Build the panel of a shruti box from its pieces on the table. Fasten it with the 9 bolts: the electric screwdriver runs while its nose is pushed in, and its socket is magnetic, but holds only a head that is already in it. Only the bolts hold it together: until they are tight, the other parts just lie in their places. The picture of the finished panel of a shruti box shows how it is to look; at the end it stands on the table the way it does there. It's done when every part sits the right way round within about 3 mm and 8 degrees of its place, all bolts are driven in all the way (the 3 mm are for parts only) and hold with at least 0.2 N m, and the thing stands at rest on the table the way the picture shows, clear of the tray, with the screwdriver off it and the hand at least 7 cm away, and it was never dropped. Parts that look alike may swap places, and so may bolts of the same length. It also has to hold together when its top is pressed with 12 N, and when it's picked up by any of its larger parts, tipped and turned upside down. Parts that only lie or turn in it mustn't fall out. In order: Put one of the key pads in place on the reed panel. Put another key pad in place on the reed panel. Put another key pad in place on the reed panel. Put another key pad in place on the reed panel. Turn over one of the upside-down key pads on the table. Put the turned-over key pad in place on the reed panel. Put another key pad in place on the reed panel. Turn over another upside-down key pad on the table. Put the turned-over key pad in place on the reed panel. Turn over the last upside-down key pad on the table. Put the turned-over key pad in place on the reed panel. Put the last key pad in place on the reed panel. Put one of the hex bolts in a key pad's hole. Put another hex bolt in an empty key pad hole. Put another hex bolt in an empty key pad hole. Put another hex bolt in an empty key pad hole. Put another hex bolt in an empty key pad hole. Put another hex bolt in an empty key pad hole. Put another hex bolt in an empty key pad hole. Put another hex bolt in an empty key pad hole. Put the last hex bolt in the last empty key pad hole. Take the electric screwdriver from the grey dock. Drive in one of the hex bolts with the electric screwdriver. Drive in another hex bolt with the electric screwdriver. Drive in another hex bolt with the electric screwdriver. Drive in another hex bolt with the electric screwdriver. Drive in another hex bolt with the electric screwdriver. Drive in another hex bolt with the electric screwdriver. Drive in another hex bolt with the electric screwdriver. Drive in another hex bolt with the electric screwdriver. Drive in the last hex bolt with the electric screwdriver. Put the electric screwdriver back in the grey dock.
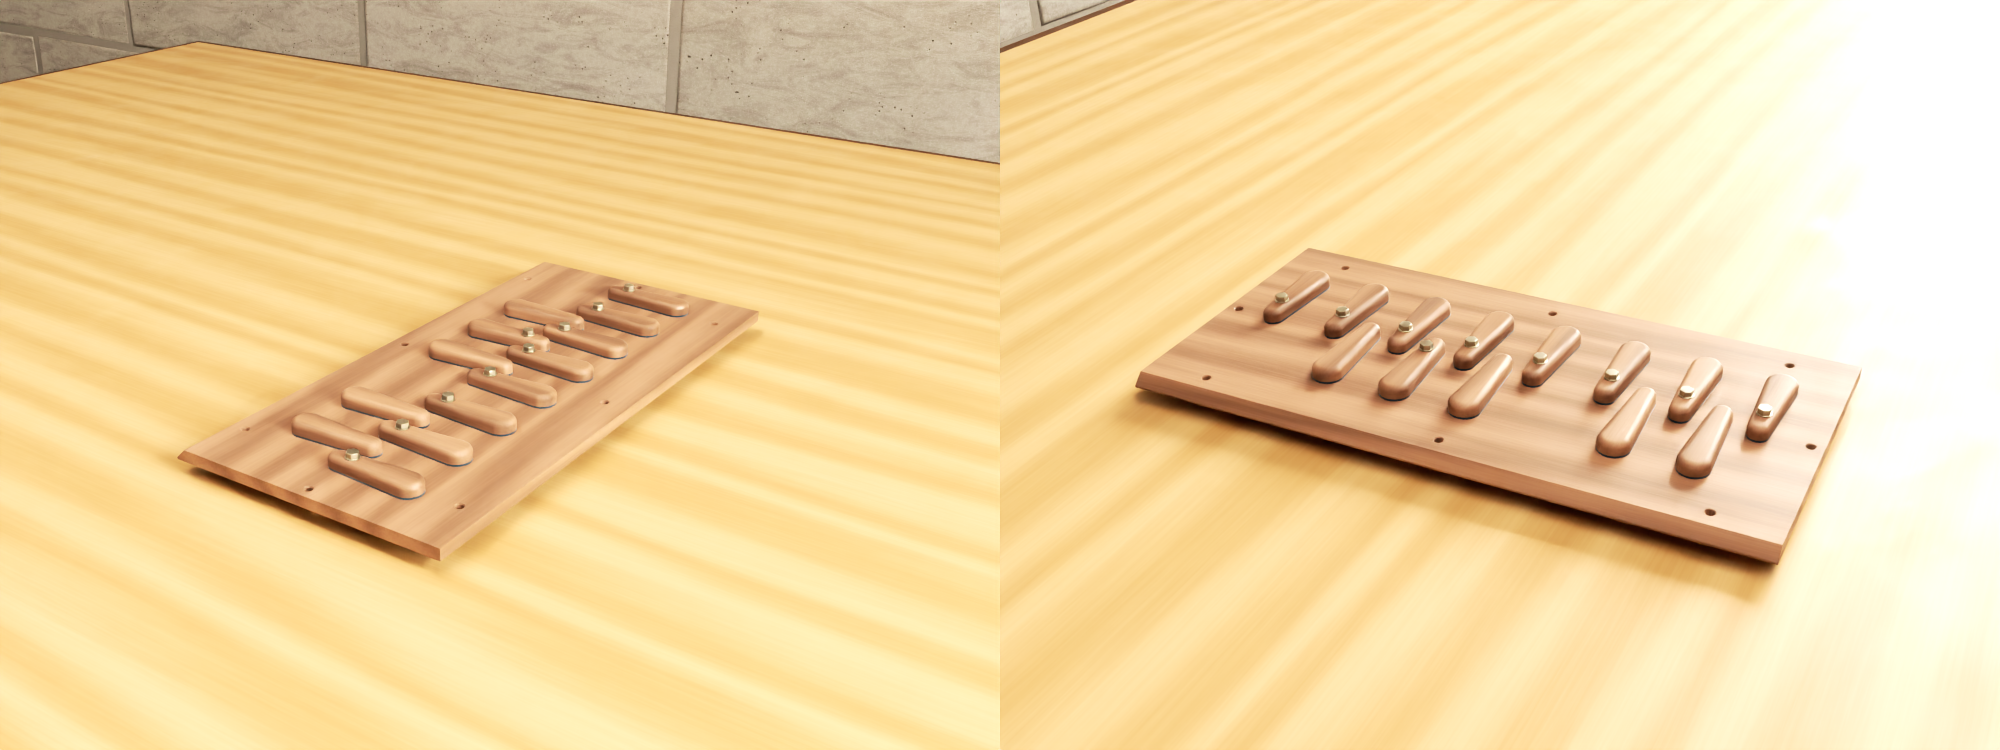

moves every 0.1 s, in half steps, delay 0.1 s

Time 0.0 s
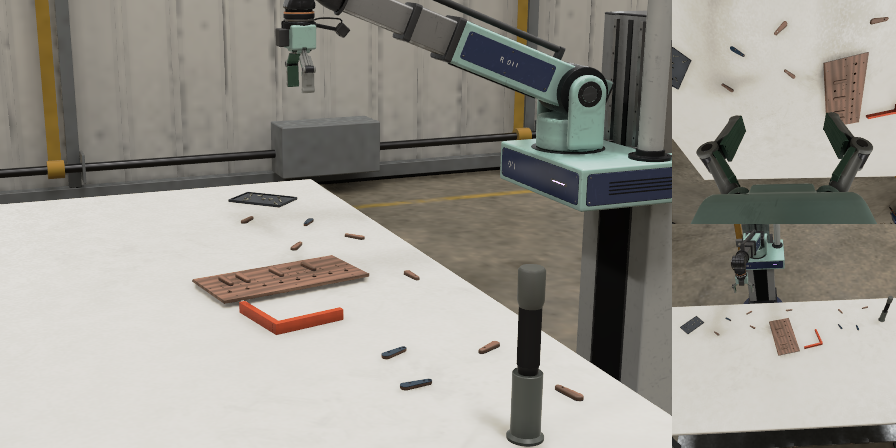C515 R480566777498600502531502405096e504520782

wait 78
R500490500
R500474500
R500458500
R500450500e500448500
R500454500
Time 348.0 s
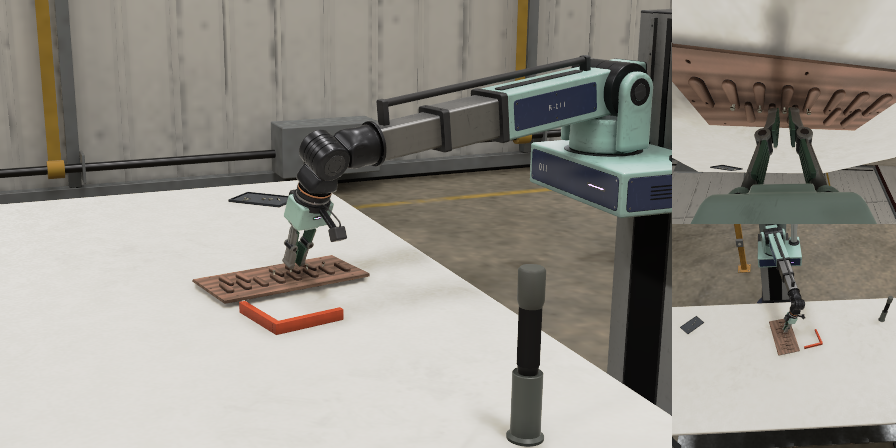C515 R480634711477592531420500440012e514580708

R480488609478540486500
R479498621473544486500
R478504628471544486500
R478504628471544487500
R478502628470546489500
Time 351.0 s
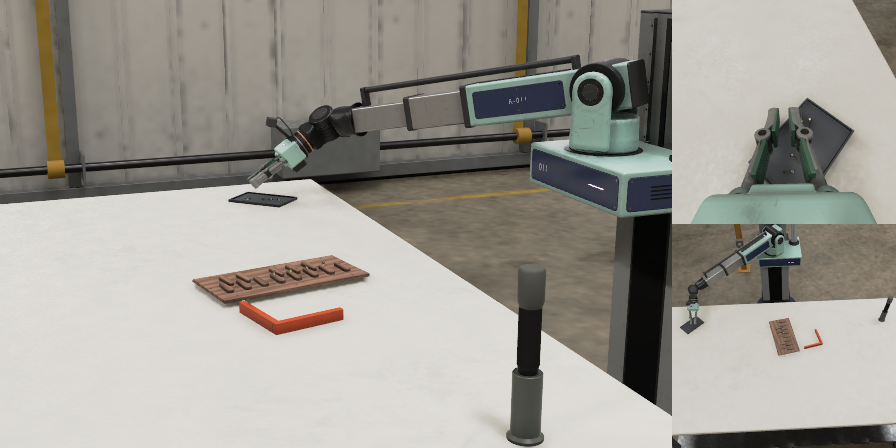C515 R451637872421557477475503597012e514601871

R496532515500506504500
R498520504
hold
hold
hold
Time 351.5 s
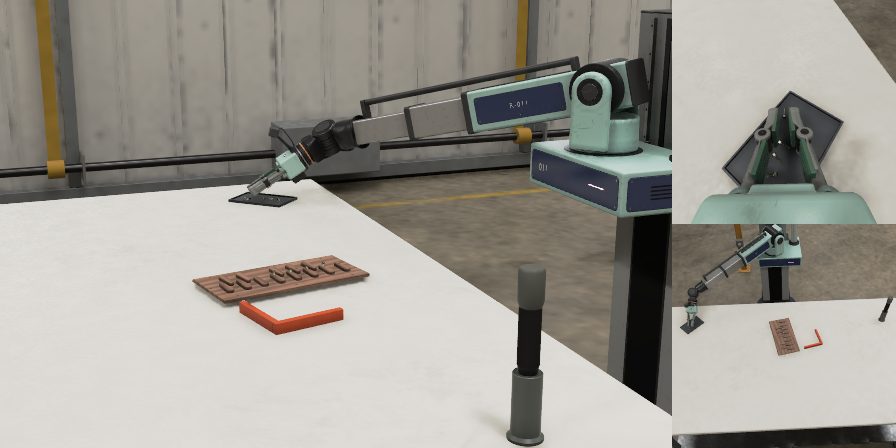C515 R450642875418554480478503598012e515606871

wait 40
R500502500500502500500
R500506500500504500500
R500510500500508500500
R500512500500508500500
R500514500
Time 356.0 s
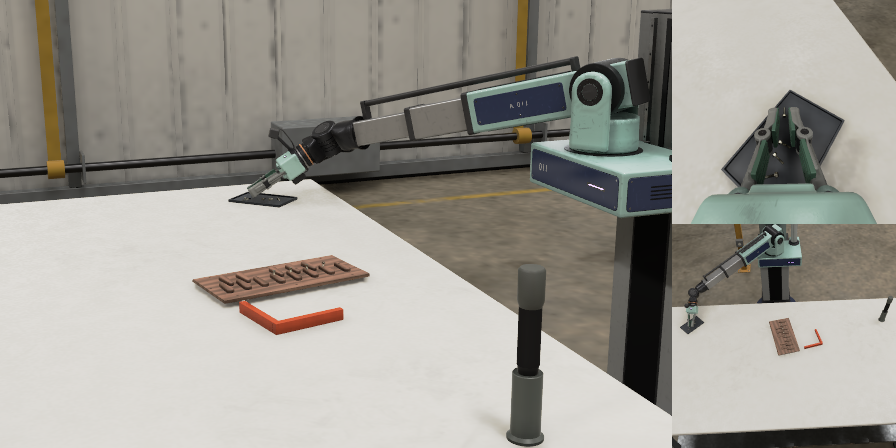C515 R450643875418555483481502598012e515607870

R498516499
R498512499
hold
hold
hold
R500500500
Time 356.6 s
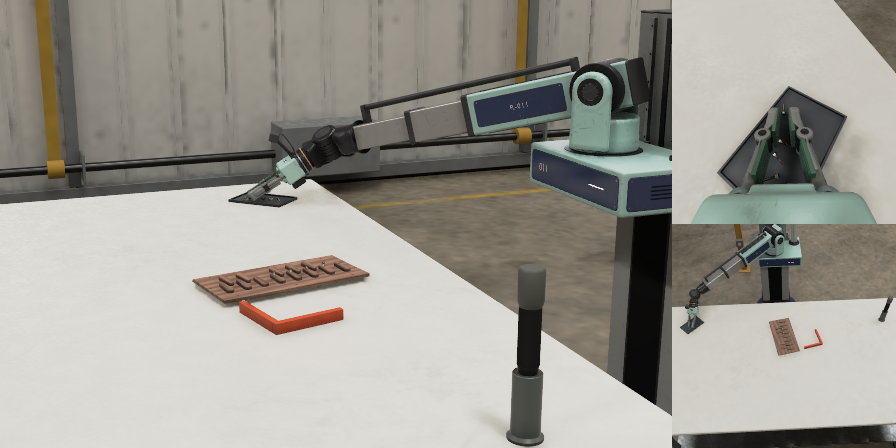C515 R450645875418555484483503598012e515609870

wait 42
R496500498
R492500499
R488500497
R486500498
R486500496
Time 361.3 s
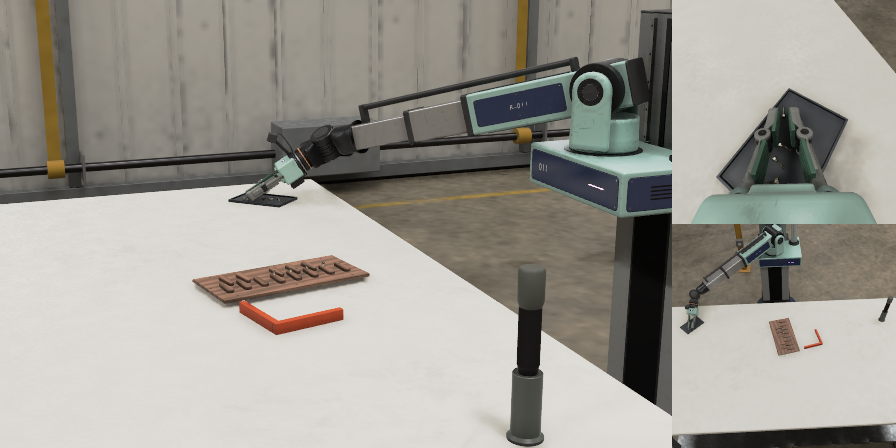C515 R448645875418555484483503598012e513608869

R488500497
R493500497
hold
R498500499
hold
hold
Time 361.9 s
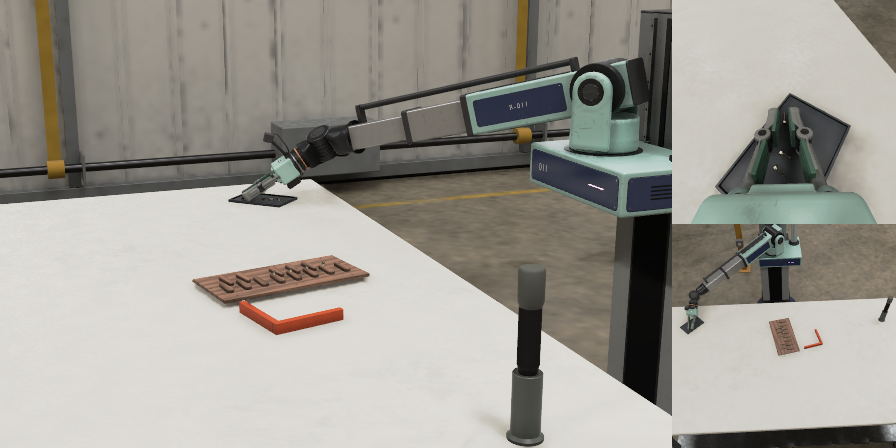C515 R446645874418555484483503598012e512608869

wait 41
R500500500500500500497
hold
hold
hold
R500500500500500500492
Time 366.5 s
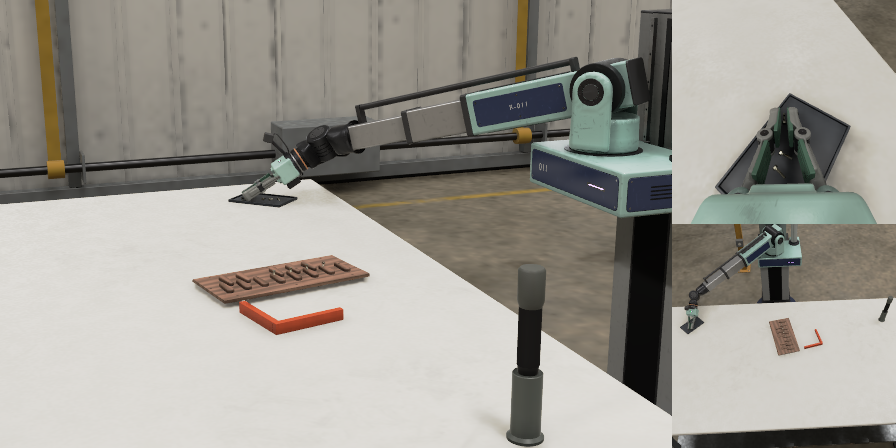C515 R446645874418555484483503598008e512608869

hold
hold
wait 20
R500496500
R501480498
R504462491501500498500
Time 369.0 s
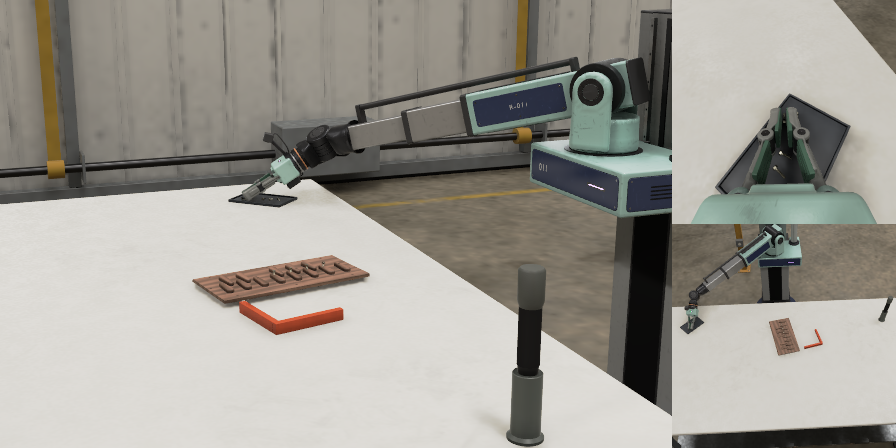C515 R446644874418555484483503598006e512608869

R511446470501496492500
R518444442502492486500
R529460412503488477500
R539480388505486472500
R543496375507484468500
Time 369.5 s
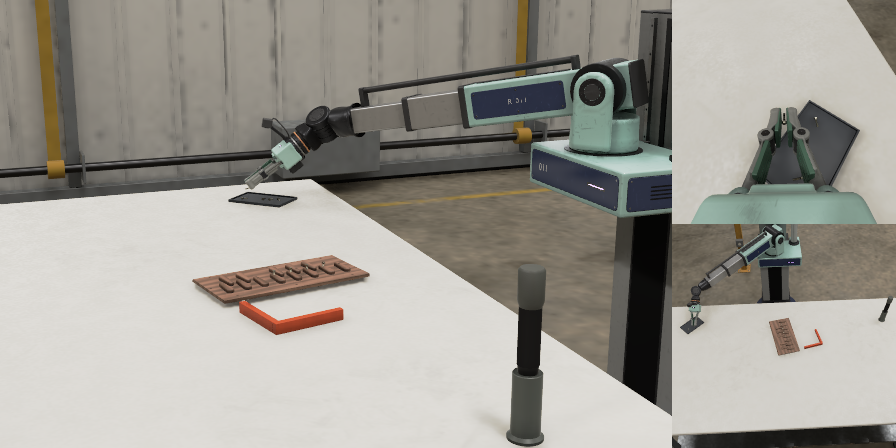C515 R451635861426564480477503597006e513595858

R546500372508482466500
R546500372508482466500
R546500372510482467500
R544498371510482467500
R544498373510482467500
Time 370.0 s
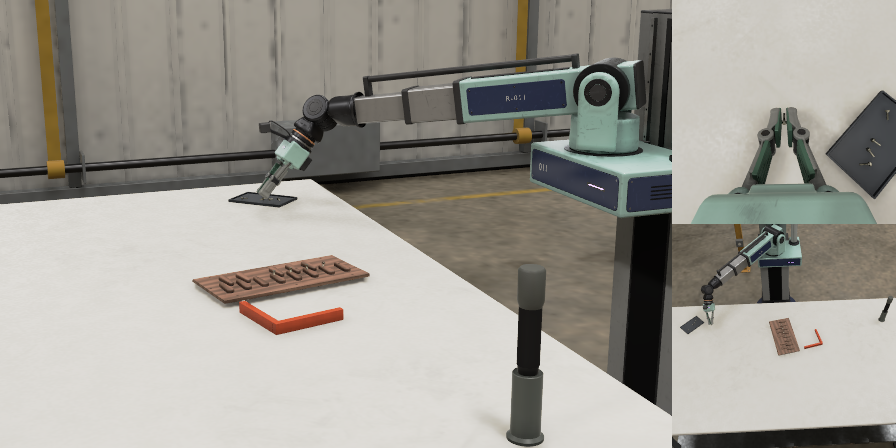C515 R461634833447582477465503594006e513586835

R544500373512482468500
R544500373511482470500
R544500373513482471500
R543500375513482469500
R543500375513482469500
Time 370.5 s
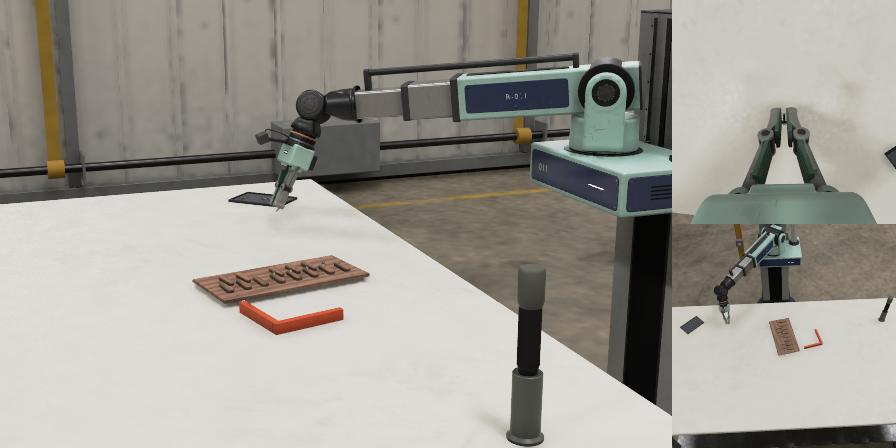C515 R470634805470593480454504589006e511580810

R543498375515484470500
R545496374515484470500
R545496374517484470500
R547498374517482470500
R547498374517482470500
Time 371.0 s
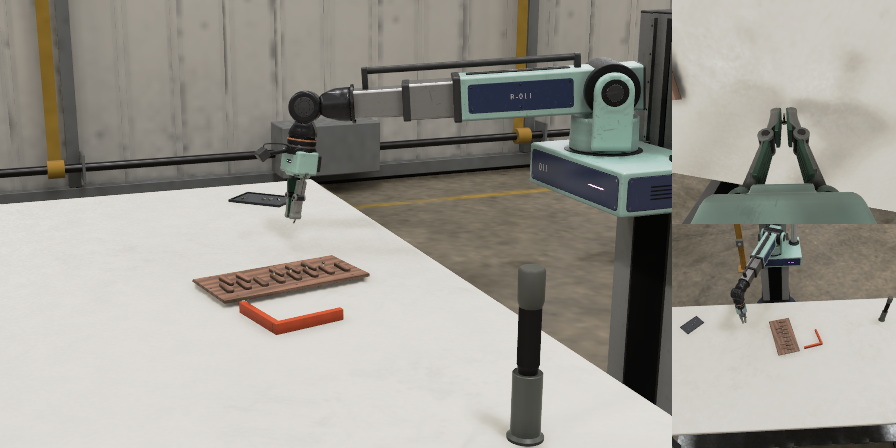C515 R480633778494599490444505583006e508576782

R545500374518484473500
R545500375518484473500
R545500374520484474500
R545498374520484474500
R544498373520484474500
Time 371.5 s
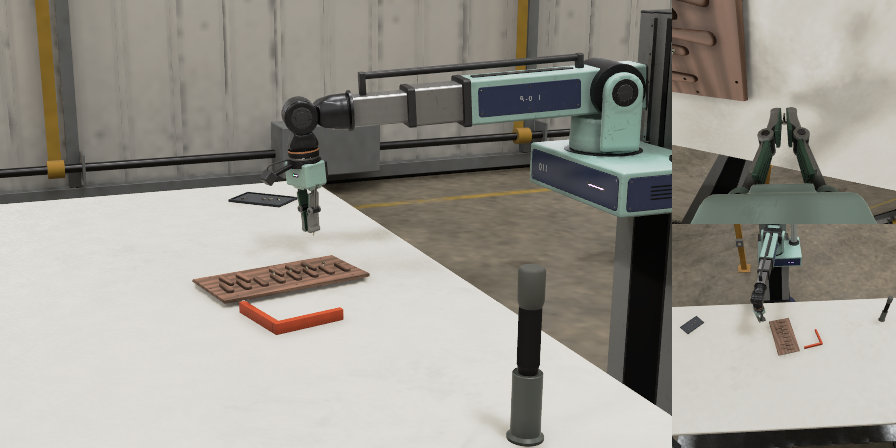C515 R489632750514599506435505576006e506576752

R544498373520484474500
R542498377522484475500
R541502385521484476500
R532514409517488481500
R523524436512492488500
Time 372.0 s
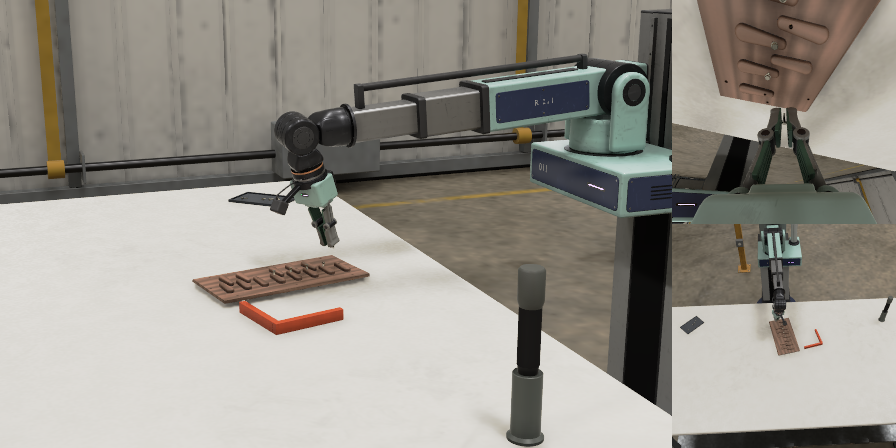C515 R498633725529593523428506569006e504579721

R512528466
R504522486
hold
R500506500
R500502500
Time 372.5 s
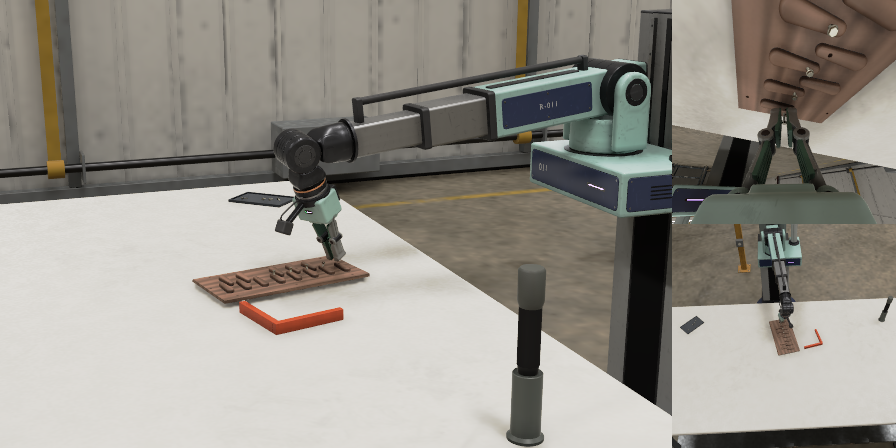C515 R499637720532591526427506568006e504583716

hold
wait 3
R500500500501500498500
hold
hold
hold
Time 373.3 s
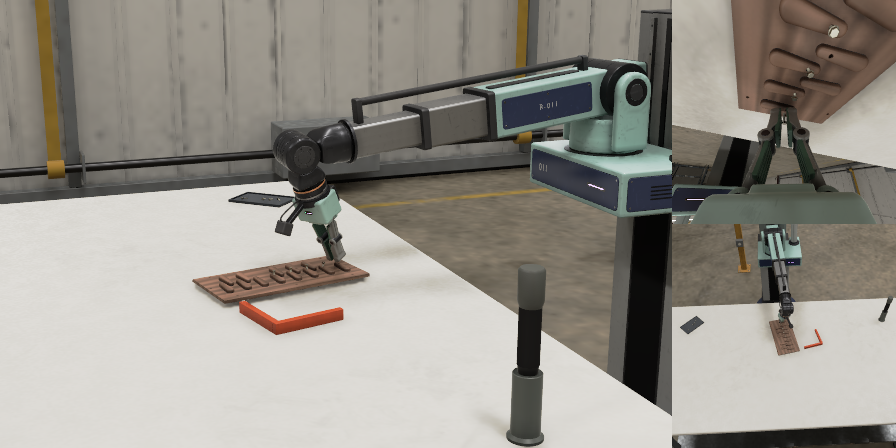C515 R499637720532591527427506568006e504584716

hold
R497502501
R496506500
R495508502
hold
R499504502
R500504500
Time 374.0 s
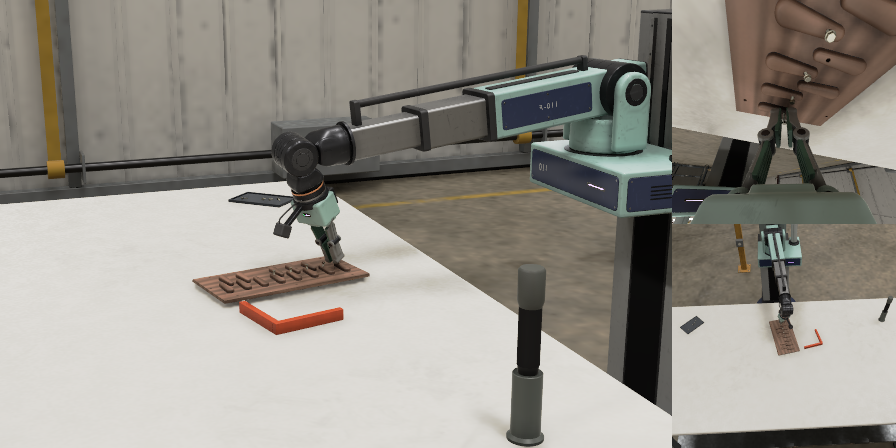C515 R499638721532591527427506568006e503585716

R500506500
R500508500
R500508500
hold
hold
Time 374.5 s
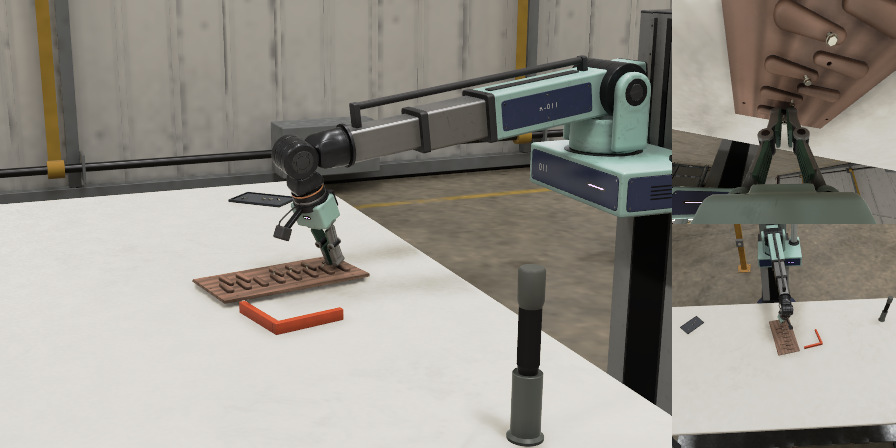C515 R498639721532591527427506568006e503586716

hold
hold
hold
hold
hold
hold
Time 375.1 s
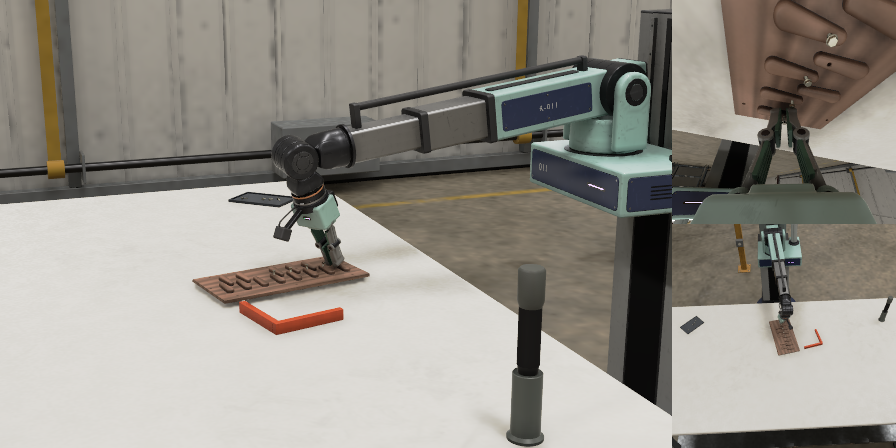C515 R498639721532591527427506568006e503586716

hold
R500500500500500500506
hold
R500500500500500500514
R500500500500500500506
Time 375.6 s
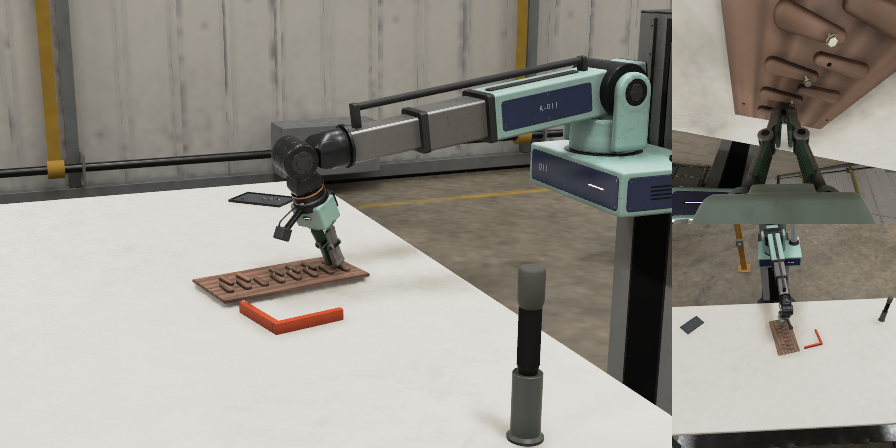C515 R499639721532591527427506568022e503586716

hold
hold
hold
hold
hold
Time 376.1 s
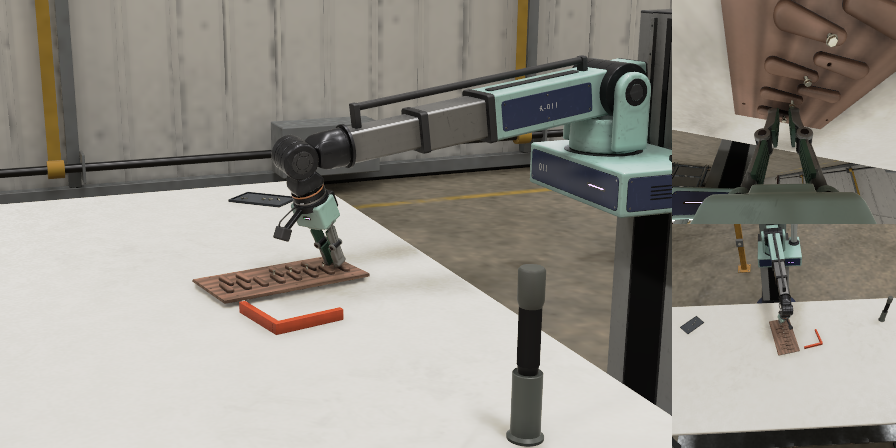C515 R499639721532591527427506568012e503586716

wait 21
R500498500
R500484500
R498470506499496502500
R490460528497486503500
R477462558493472506500
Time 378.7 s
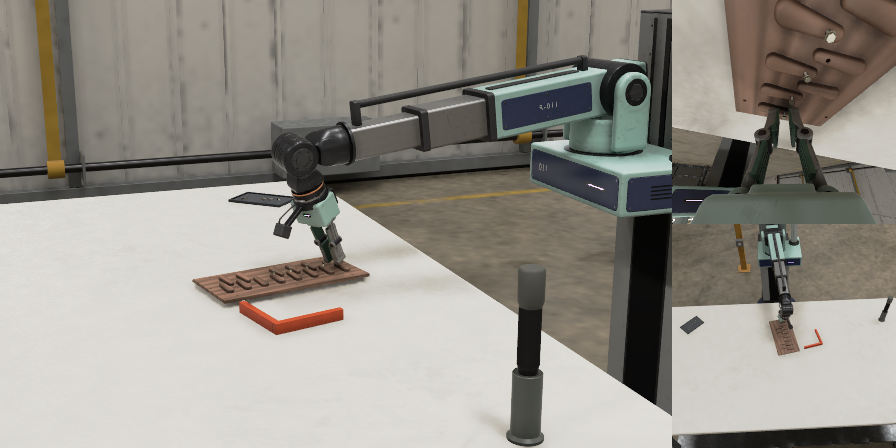C515 R498636721531591527426506567012e504582717

R467474588490458509500
R459486606487448510500
R457496616487444510500
R454500622485442509500
R454500622483440508500
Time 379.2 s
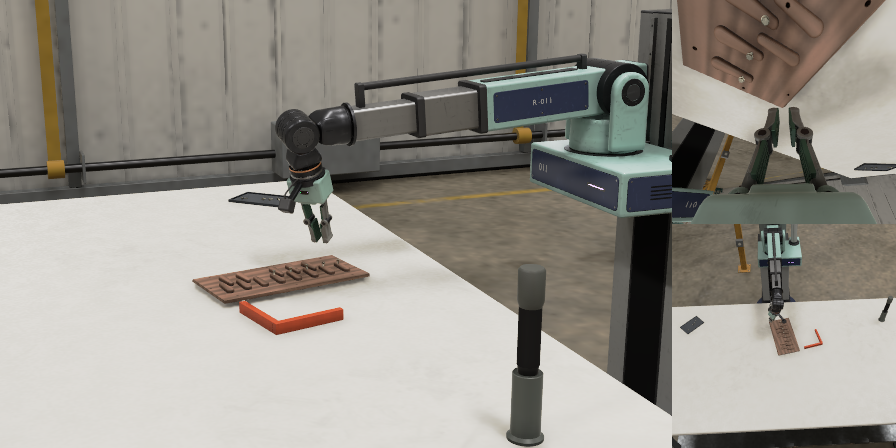C515 R491632742517595527408506538012e505577737

R454498622484440506500
R453498619484440506500
R454500617483440504500
R454500617482440501500
R454500617483442499500
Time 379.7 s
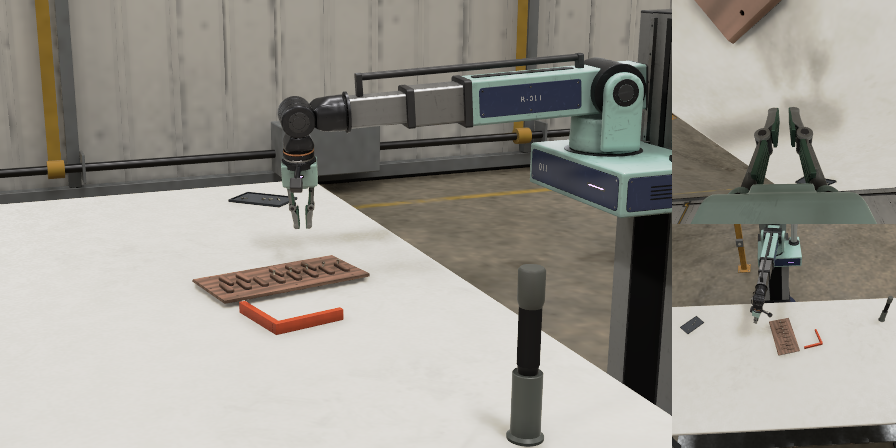C515 R480632768503598518400504494012e503576764

R453502619481442498500
R455502620480442496500
R457502621479440493500
R458502619480440491500
R458502619481442488500
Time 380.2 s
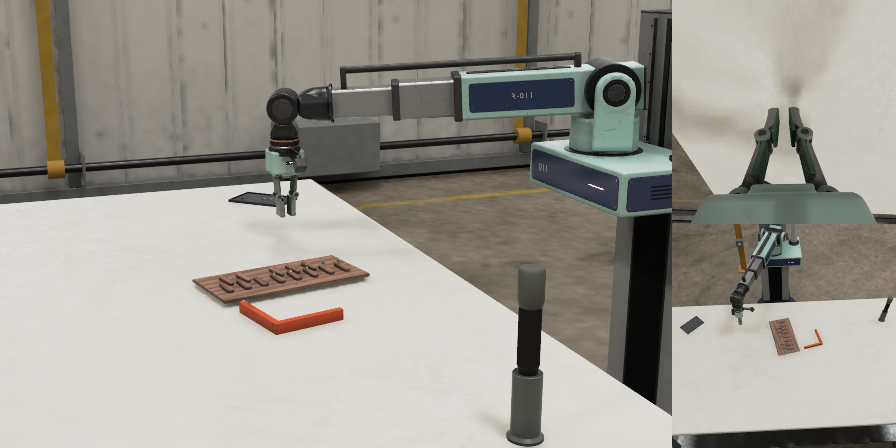C515 R470633795502600503413503451012e493576794

R457500621480442485500
R457502621482442481500
R460502620483442480500
R460504618484442476500
R460502620487442475500
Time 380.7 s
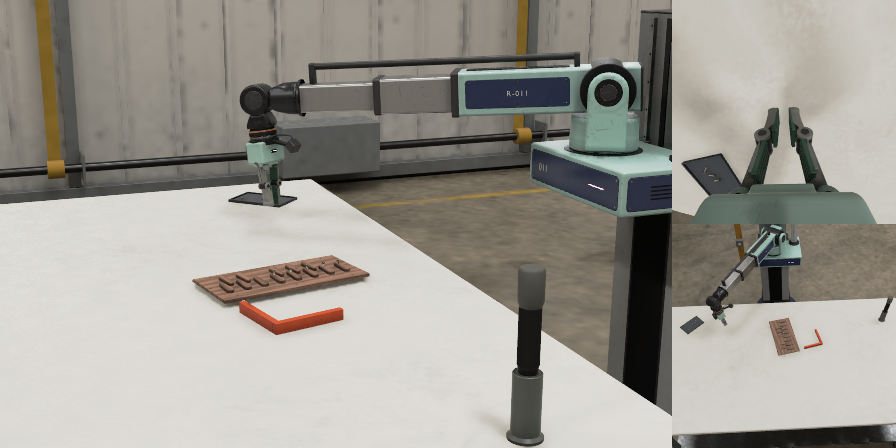C515 R460633821516598492442503418012e474577822

R458502619488440473500
R460502620490440472500
R459504622493442471500
R459504622496442470500
R458504623498442469500
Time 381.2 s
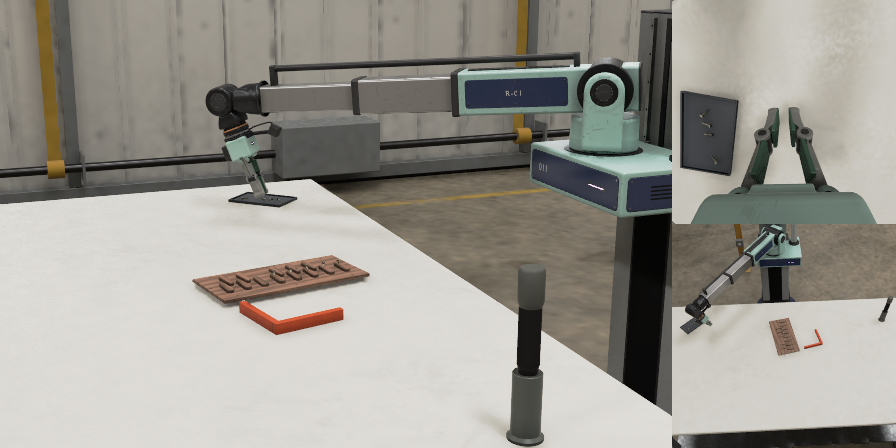C515 R451634847538592496484503401012e451582843

R459502622502442470500
R459504622504442471500
R462506614505446472500
R470520591507458479500
R478534560506470485500
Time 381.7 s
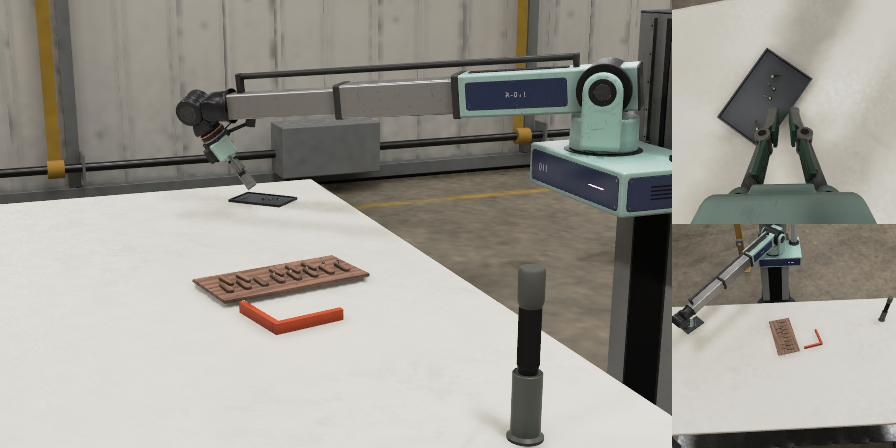C515 R442635872555582517526502403012e433589856

R489536530
R495528511
hold
R500506500
hold
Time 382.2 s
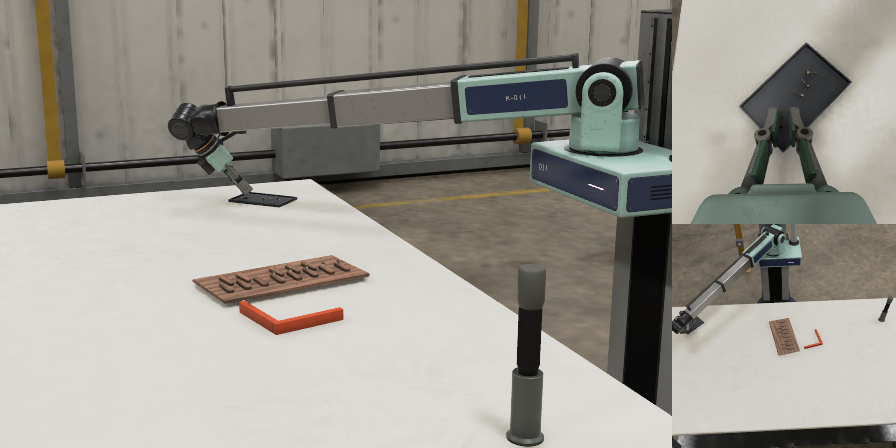C515 R440641878557578524535503407012e431595856

hold
hold
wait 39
R498492499501498498500
R494482499502496496500
R489486500502494496500
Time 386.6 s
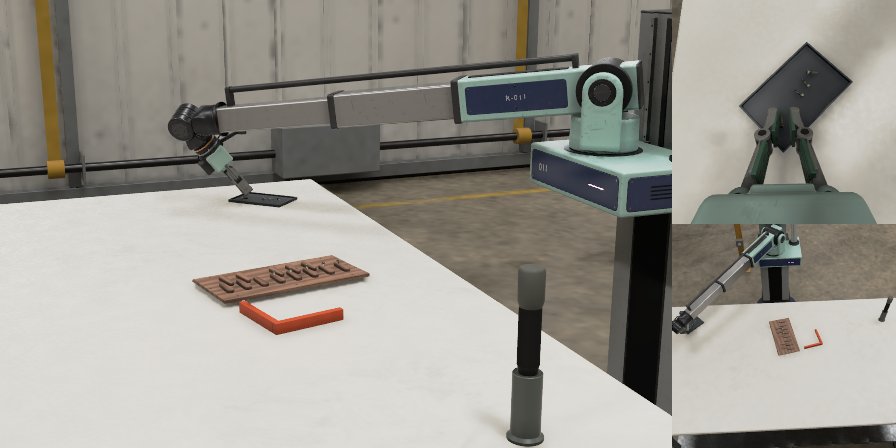C515 R439640878557578525536503407012e430594856

R488498502502494494500
R493510501
R496514500
hold
R500506500
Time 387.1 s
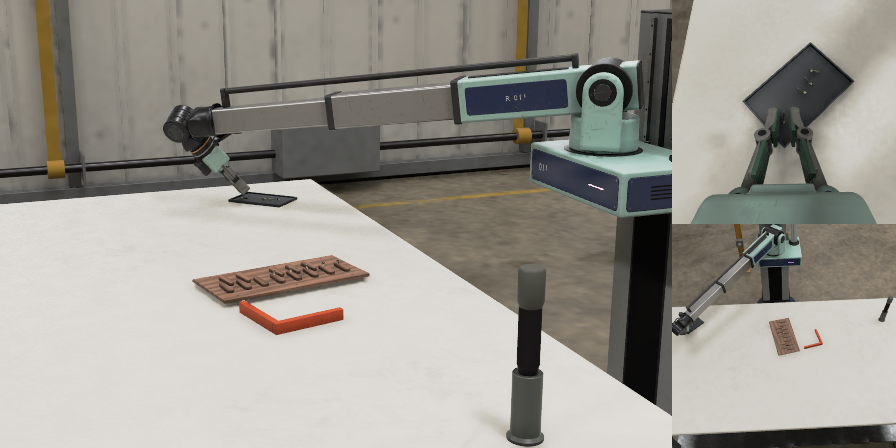C515 R438641878559576527539503408012e428596855

hold
hold
R500500500
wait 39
R500502500500498500500
R500506500500496500500
R498512499500492500500
R497514501
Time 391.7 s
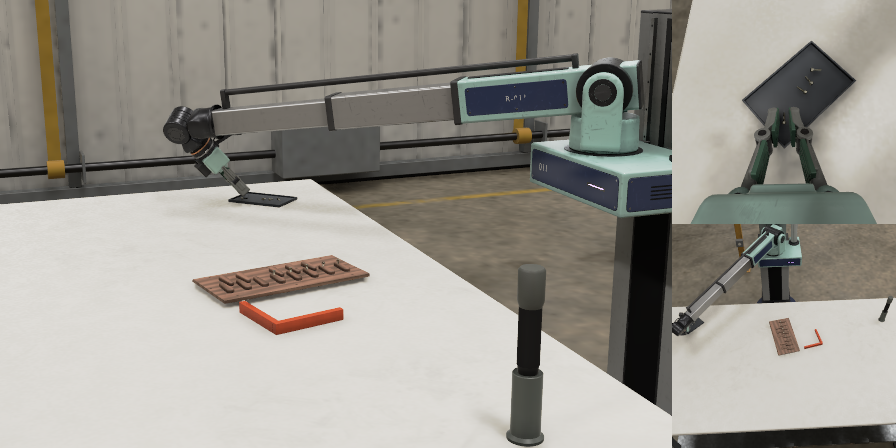C515 R438642878558576528540503408012e429597854

R499514502
R500512500
R500508500
hold
R500500500
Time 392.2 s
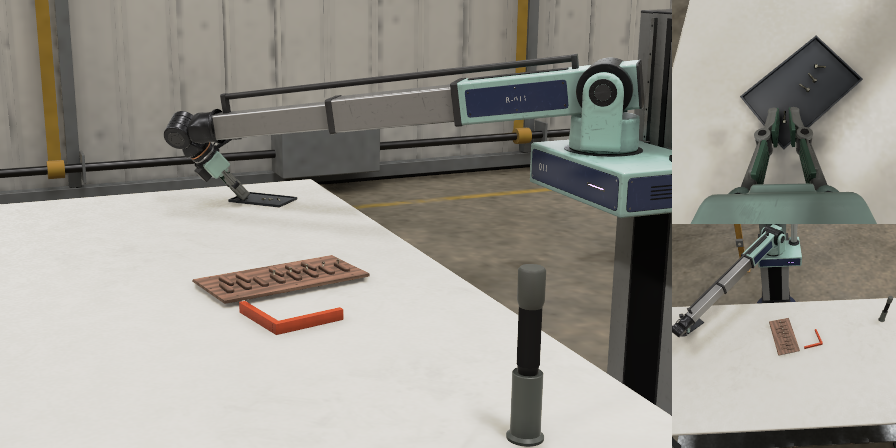C515 R437644878557576529542503409012e429599854

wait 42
R500500500500500500497
hold
hold
hold
R500500500500500500491
hold
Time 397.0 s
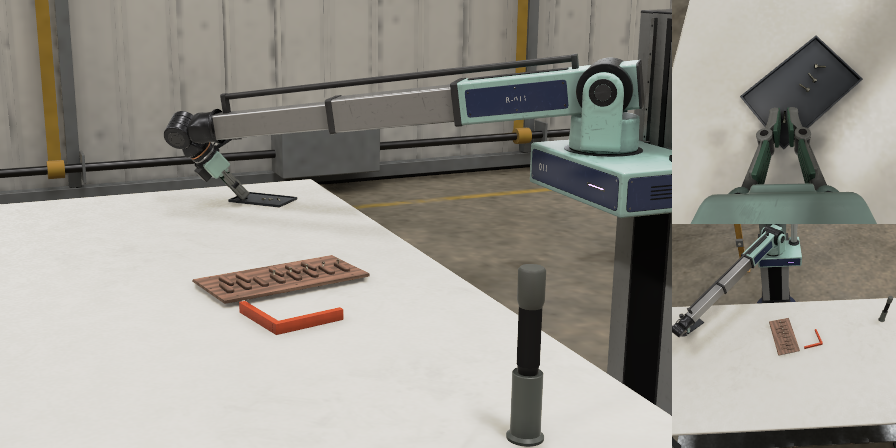C515 R437644878557576529542503409007e429598854

hold
hold
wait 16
R500488500
R501472498
R502454479498496504500
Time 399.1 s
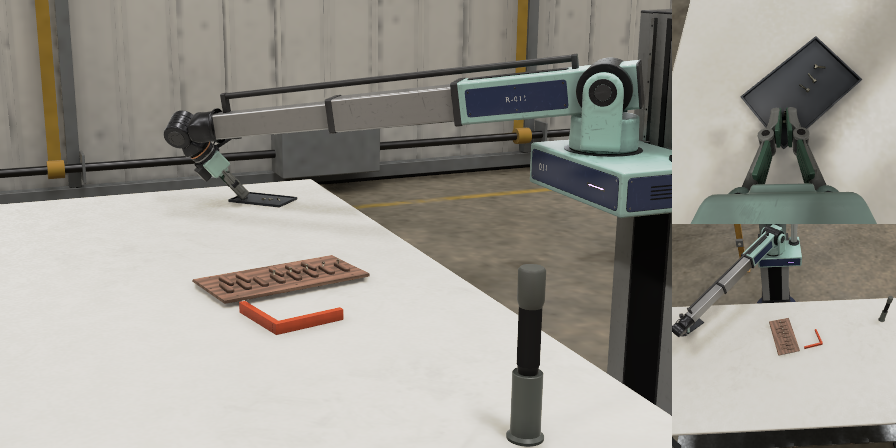C515 R437643878557576529542503409006e429597854

R506446455496492509500
R510454421493486517500
R513472393490482524500
R516492376486480527500
R517500368484478528500
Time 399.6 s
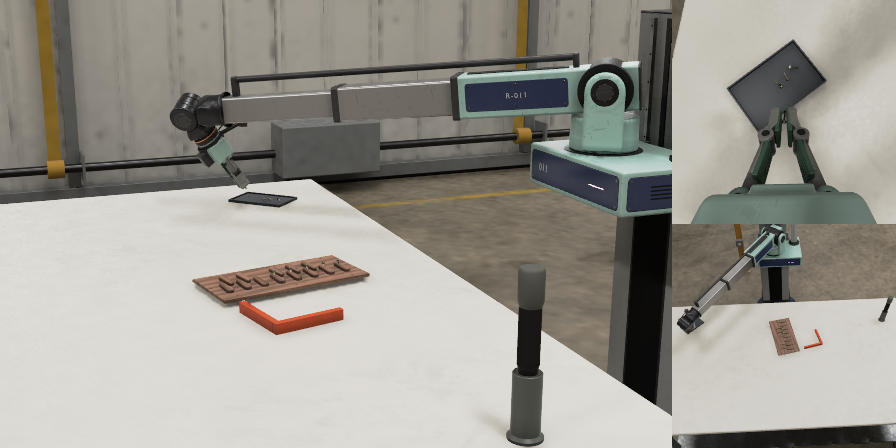C515 R440635861544584530551504414006e439585837

R517500368484478528500
R518498366482478527500
R517498368483478525500
R517500368481478524500
R517500368481478524500
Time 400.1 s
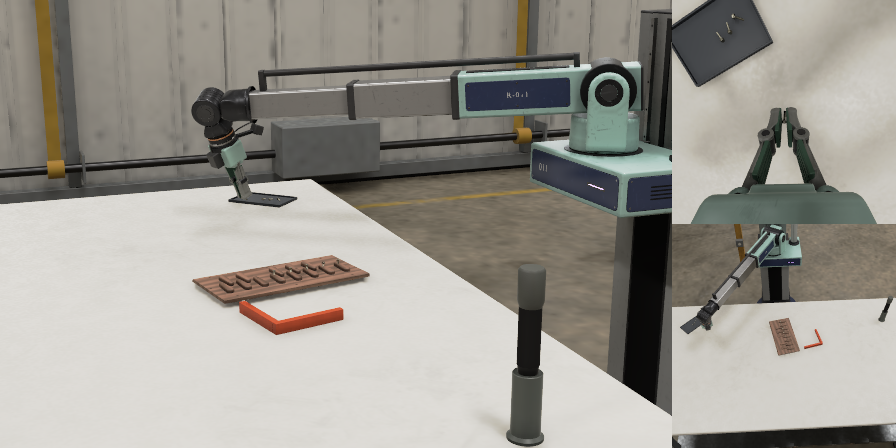C515 R443634832522594525564505423006e456580814

R519500369480480526500
R520500367478480525500
R519498369477480523500
R517498368477478523500
R516498366477478523500
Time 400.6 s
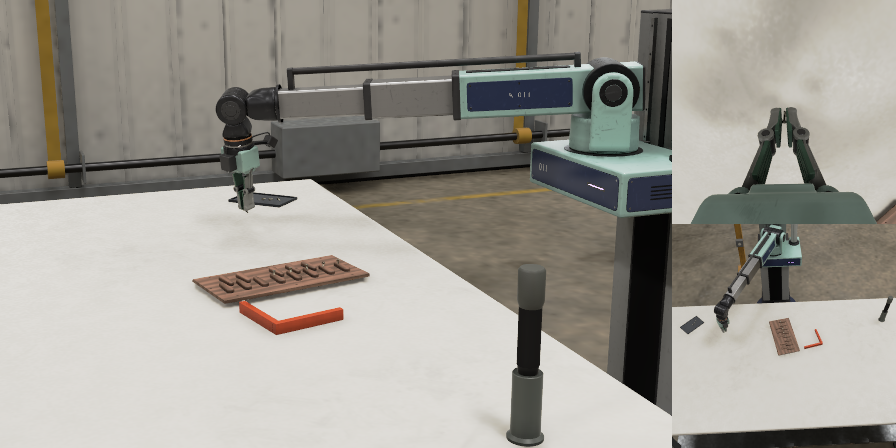C515 R448634803501599511574507433006e472577795

R516498366475478522500
R517500364476480520500
R518500366474480519500
R518498366474480519500
R518496366472478519500
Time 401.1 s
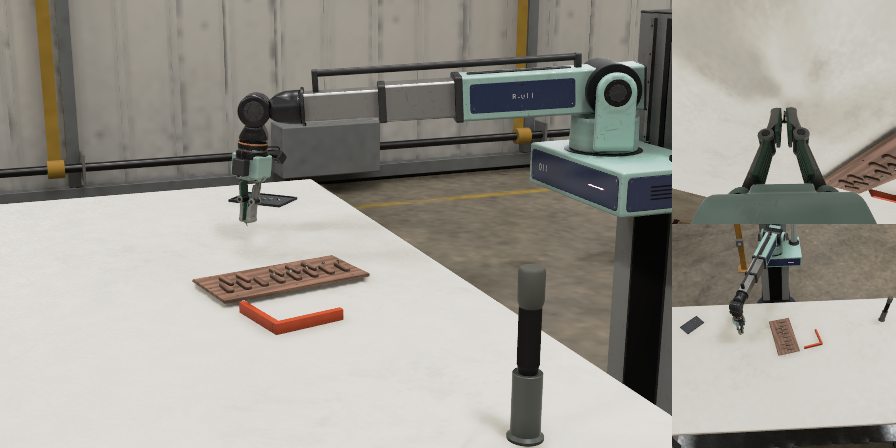C515 R452633773485599492583508445006e484577778

R518496366473478517500
R518498366471480516500
R518500366471480516500
R519500369470480513500
R519498369470480513500
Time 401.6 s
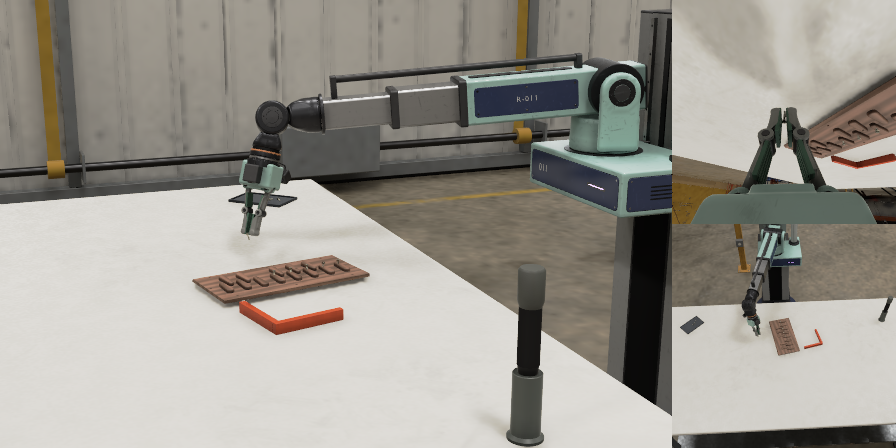C515 R456633744476592470590509456006e493579764

R519496369470480513500
R519496364470480513500
R520498367469480511500
R519498369470480509500
R517508390473482506500
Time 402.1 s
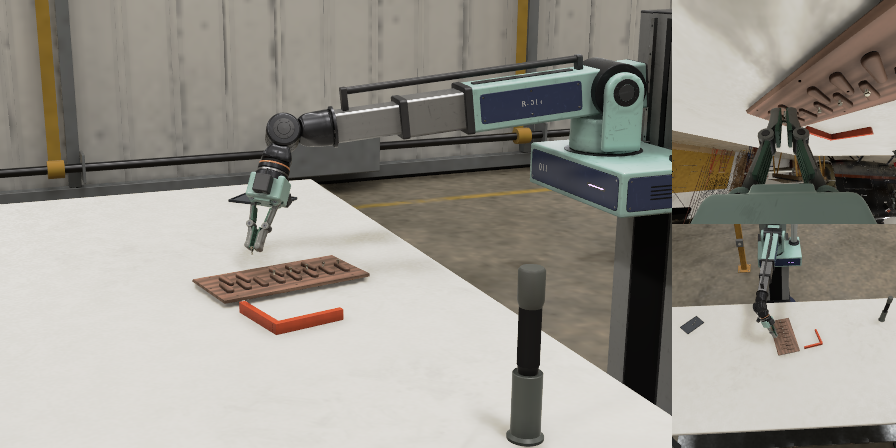C515 R460632716475581447594508468006e498584750

R513522419481488505500
R507530453488492503500
R505528478
R501518494
hold
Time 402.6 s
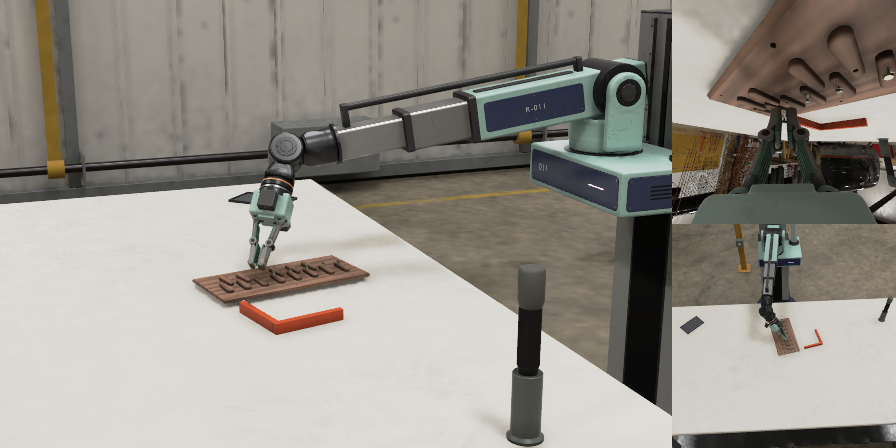C515 R462637705476575438596508473006e499591745

hold
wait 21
R504504502
R506508502
R506512502
R503510503
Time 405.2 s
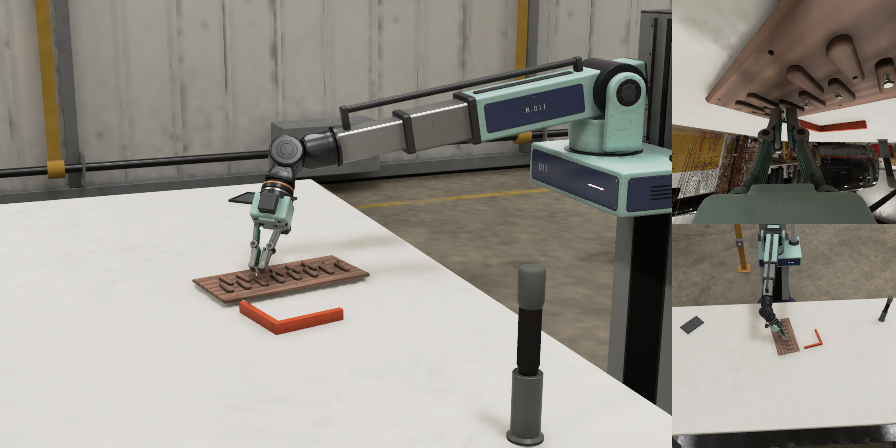C515 R463638705477575438596508473006e499592745

hold
R499504502
R500504500
R500504500
R500504500
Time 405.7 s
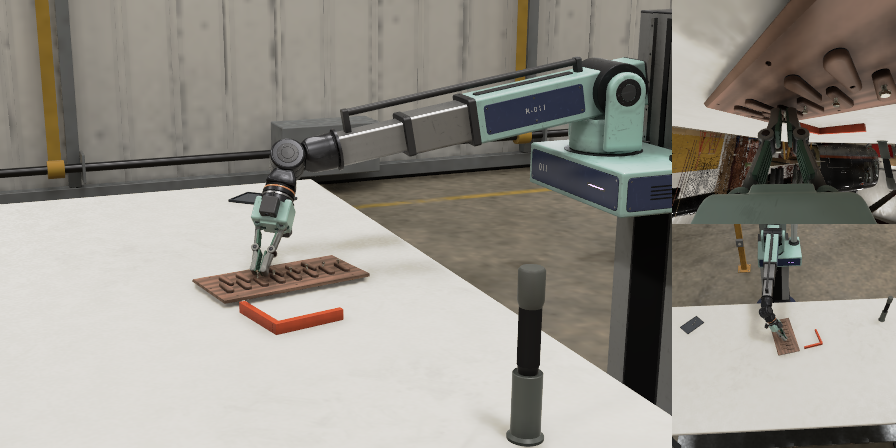C515 R463639705477575438596508473006e499593746

hold
hold
hold
hold
hold
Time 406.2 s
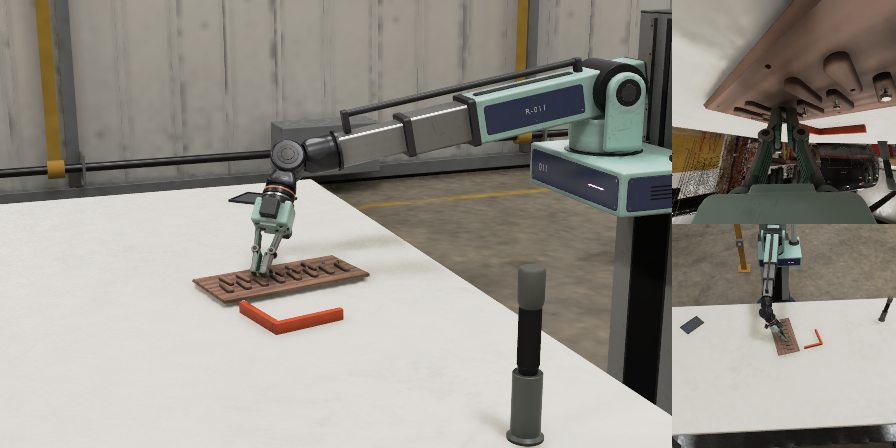C515 R463640705477575438596508473006e499594746

hold
hold
hold
hold
hold
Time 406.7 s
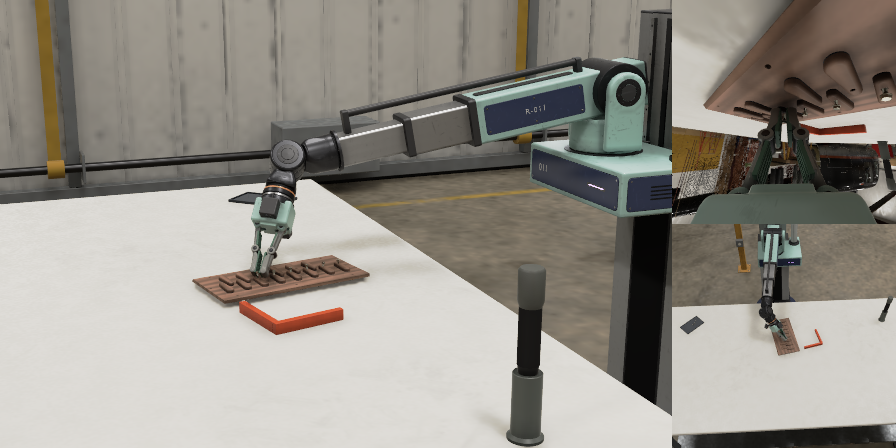C515 R463640705477575438596508473006e499594746

hold
hold
hold
hold
hold
